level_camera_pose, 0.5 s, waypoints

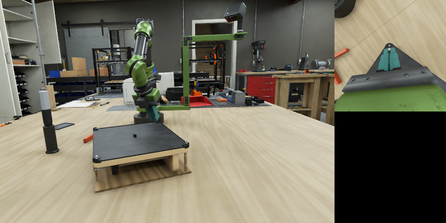R -58 190 811, 22 88 41, 90 -2 -44, 6. Camera 301, -1 20 98, 100 3 0
R485547453522588541590498456006

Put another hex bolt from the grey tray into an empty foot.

R486549455522588541590498456000
